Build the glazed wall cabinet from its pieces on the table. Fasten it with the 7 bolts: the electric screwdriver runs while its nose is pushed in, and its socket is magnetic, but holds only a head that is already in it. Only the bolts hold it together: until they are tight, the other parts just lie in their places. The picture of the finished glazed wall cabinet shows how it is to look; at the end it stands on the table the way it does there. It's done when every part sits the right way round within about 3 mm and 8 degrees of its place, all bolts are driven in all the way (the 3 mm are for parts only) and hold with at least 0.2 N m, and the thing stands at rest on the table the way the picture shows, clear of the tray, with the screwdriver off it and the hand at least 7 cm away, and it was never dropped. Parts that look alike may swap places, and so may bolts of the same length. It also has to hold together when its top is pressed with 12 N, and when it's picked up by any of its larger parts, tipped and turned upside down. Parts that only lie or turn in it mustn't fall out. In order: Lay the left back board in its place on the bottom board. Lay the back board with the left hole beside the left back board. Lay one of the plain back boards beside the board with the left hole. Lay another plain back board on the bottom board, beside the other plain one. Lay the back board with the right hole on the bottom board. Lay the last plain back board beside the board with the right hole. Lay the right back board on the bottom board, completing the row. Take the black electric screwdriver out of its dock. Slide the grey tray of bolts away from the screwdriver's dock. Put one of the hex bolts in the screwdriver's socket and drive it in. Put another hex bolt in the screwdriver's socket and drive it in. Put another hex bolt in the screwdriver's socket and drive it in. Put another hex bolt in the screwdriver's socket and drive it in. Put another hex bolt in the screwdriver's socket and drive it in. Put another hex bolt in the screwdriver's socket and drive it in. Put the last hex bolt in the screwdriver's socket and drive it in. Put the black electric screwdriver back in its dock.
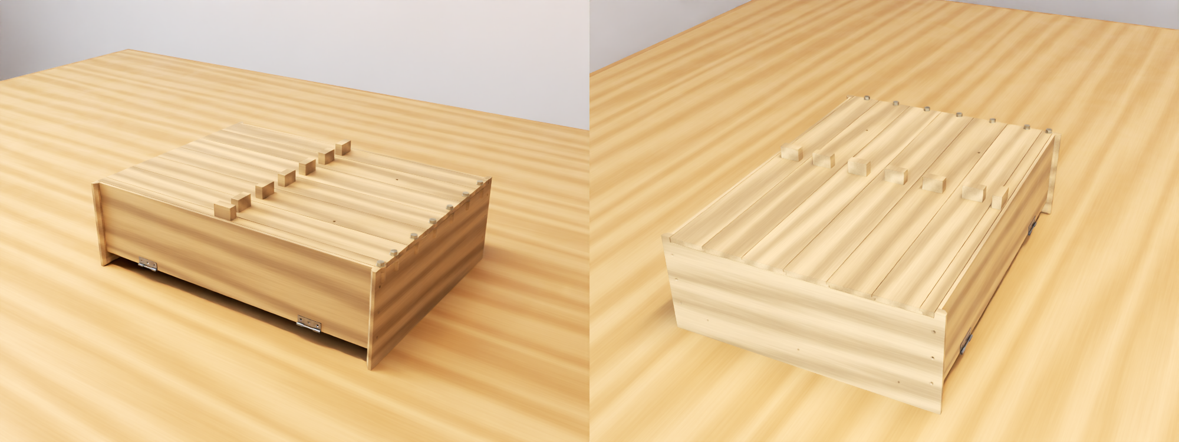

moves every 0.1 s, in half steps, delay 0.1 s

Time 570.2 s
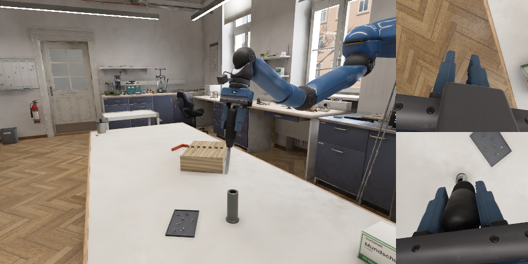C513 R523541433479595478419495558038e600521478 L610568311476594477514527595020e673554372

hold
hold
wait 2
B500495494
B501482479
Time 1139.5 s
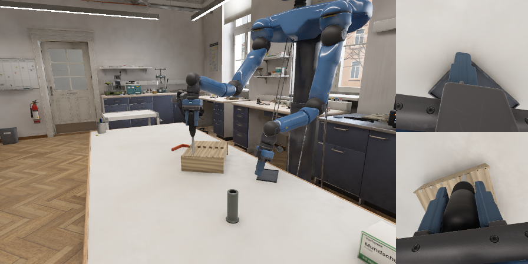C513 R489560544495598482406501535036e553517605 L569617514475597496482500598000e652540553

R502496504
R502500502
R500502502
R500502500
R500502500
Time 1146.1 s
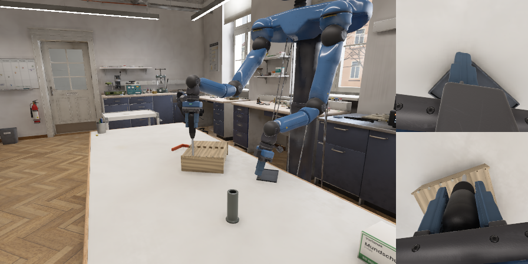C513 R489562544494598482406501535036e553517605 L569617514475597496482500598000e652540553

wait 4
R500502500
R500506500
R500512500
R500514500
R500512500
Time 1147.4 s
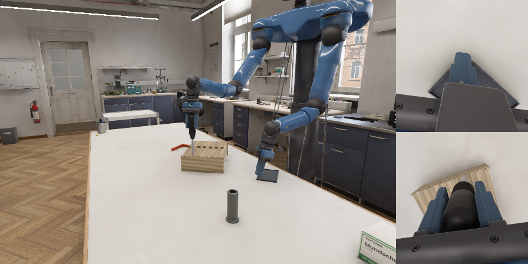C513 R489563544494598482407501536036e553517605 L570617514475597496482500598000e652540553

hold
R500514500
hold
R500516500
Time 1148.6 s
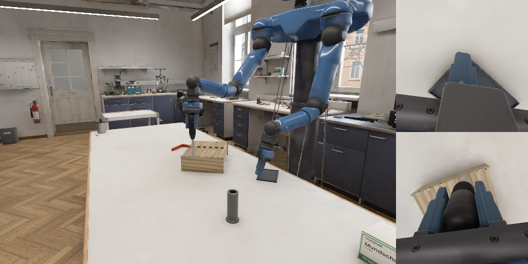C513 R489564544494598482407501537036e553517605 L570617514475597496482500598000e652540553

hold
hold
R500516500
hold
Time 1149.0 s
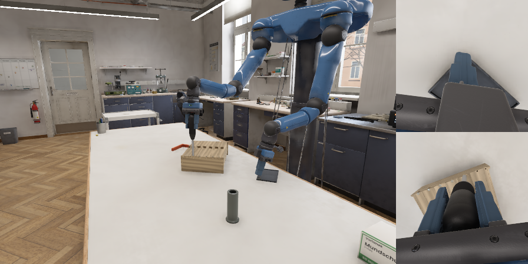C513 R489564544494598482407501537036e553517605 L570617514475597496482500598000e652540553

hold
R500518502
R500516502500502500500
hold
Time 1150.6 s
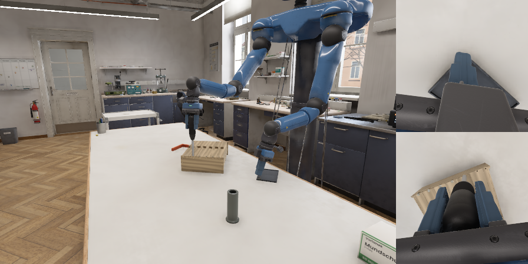C513 R489564544494598483408501539036e553517605 L570617514475597496482500598000e652540553

hold
R500518500
hold
hold
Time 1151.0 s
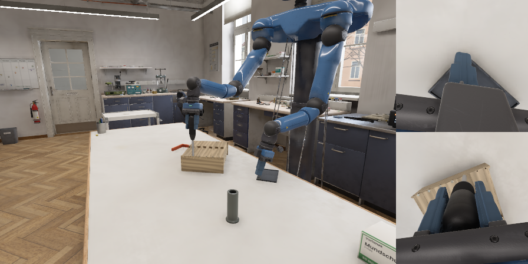C513 R489565544493598483408501540036e554517605 L570617514475597496482500598000e652540553

hold
hold
hold
hold
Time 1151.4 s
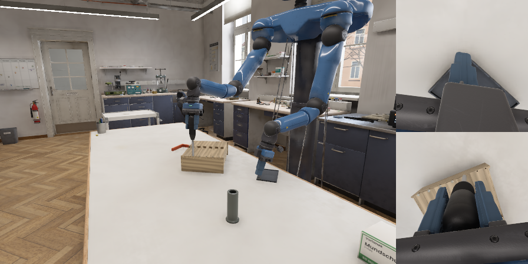C513 R489565544493598483408501540036e554517605 L570617514475597496482500598000e652540553

R500518502500502500500
hold
hold
hold
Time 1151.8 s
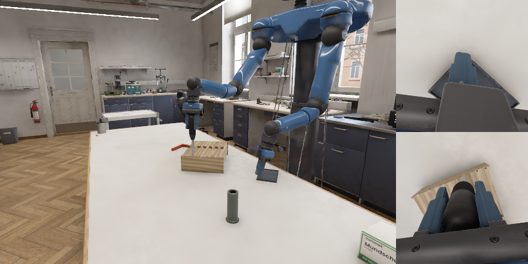C513 R489565544493598483408501540036e554517605 L570617514475597496482500598000e652540553

hold
R500518500500502498500
hold
hold
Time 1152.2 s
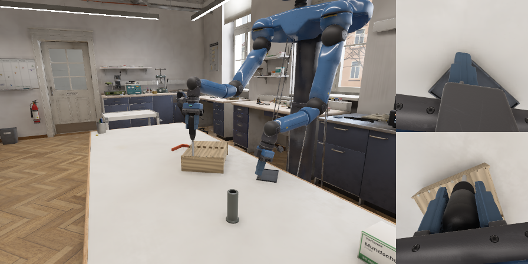C513 R489565544493598483409501541036e554517605 L570617514475597496482500598000e652540553

hold
hold
hold
hold
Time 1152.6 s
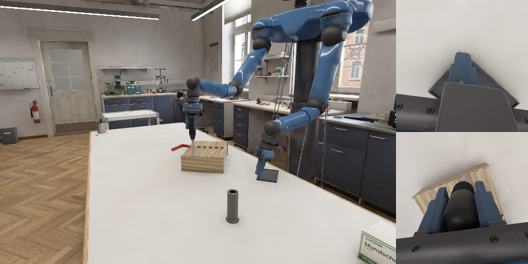C513 R489565544493598483409501541036e554517605 L570617514475597496482500598000e652540553

hold
hold
hold
hold
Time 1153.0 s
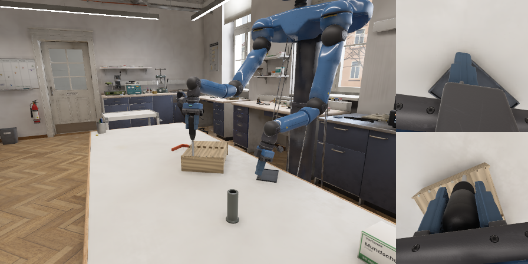C513 R489565544493598483409501541036e554517605 L570617514475597496482500598000e652540553

hold
hold
hold
hold
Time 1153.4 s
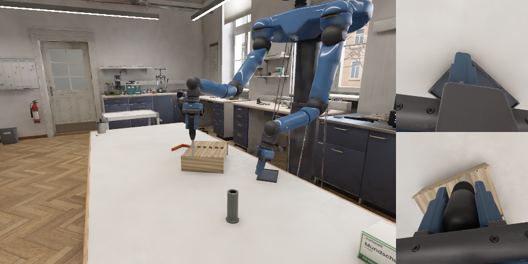C513 R489565544493598483409501541036e554517605 L570617514475597496482500598000e652540553

hold
hold
hold
hold
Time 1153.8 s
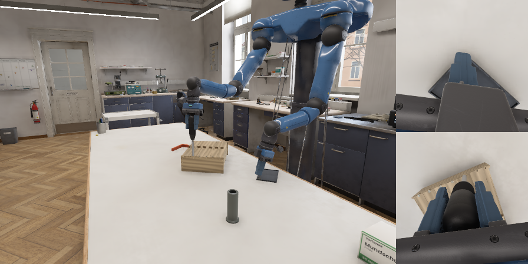C513 R489565544493598483409501541036e554517605 L570617514475597496482500598000e652540553

hold
hold
hold
hold
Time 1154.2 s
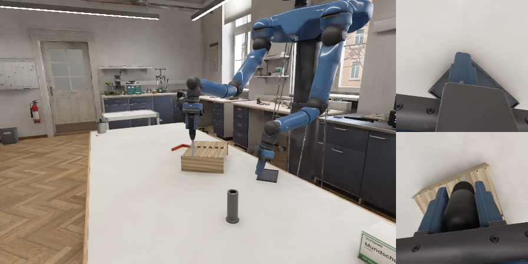C513 R489565544493598483409501541036e554517605 L570617514475597496482500598000e652540553

hold
hold
hold
hold
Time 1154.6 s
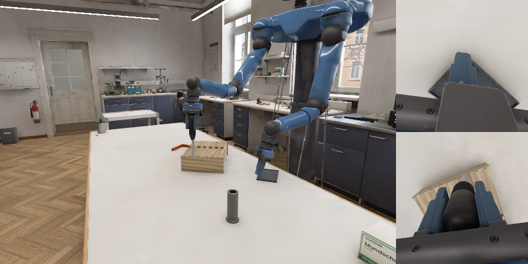C513 R489565544493598483409501541036e554517605 L570617514475597496482500598000e652540553

hold
hold
hold
hold
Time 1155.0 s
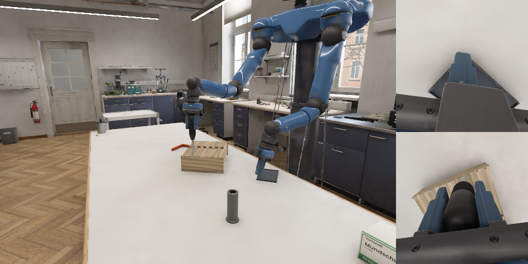C513 R489565544493598483409501541036e554517605 L570617514475597496482500598000e652540553

hold
hold
hold
hold
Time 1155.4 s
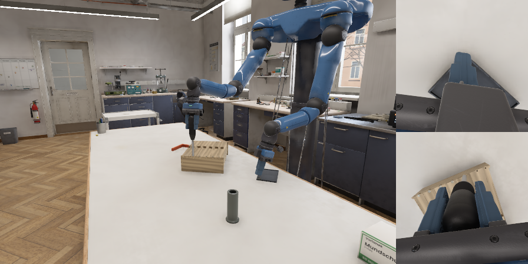C513 R489565544493598483409501541036e554517605 L570617514475597496482500598000e652540553

hold
hold
hold
hold
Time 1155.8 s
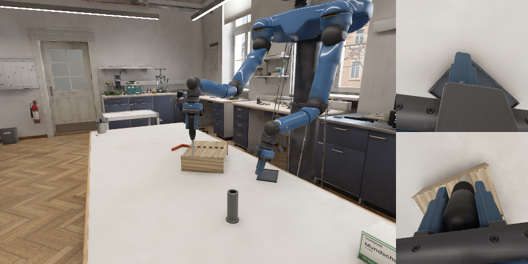C513 R489565544493598483409501541036e554517605 L570617514475597496482500598000e652540553

hold
hold
hold
hold
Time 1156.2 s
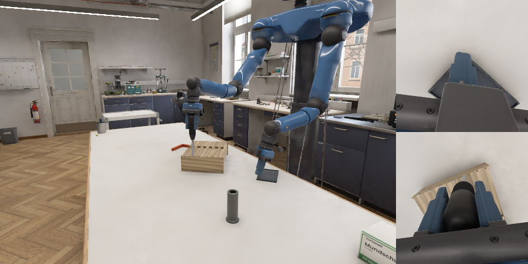C513 R489565544493598483409501541036e554517605 L570617514475597496482500598000e652540553

hold
hold
hold
hold
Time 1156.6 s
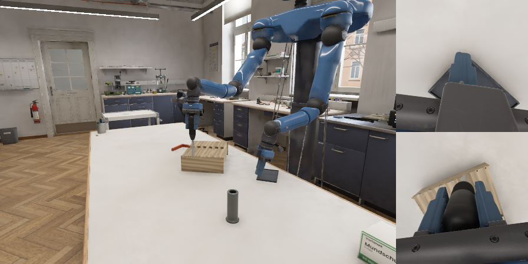C513 R489565544493598483409501541036e554517605 L570617514475597496482500598000e652540553

hold
hold
hold
hold
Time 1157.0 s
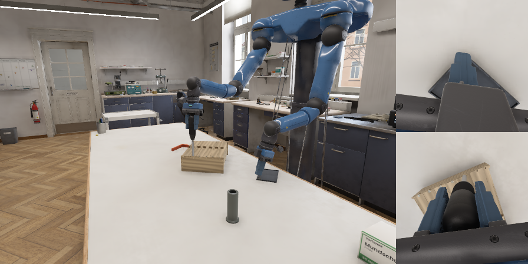C513 R489565544493598483409501541036e554517605 L570617514475597496482500598000e652540553

hold
hold
hold
hold
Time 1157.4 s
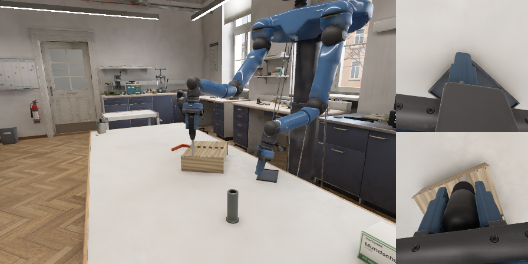C513 R489565544493598483409501541036e554517605 L570617514475597496482500598000e652540553

hold
hold
hold
hold
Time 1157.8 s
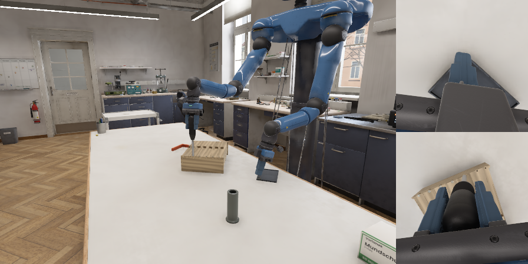C513 R489565544493598483409501541036e554517605 L570617514475597496482500598000e652540553

hold
hold
hold
hold
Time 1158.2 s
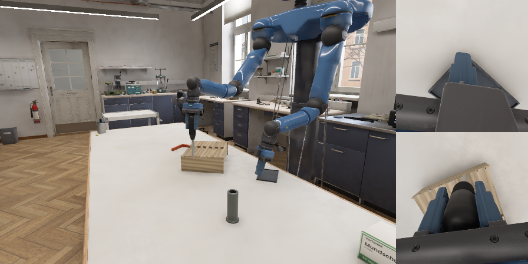C513 R489565544493598483409501541036e554517605 L570617514475597496482500598000e652540553

hold
hold
hold
hold
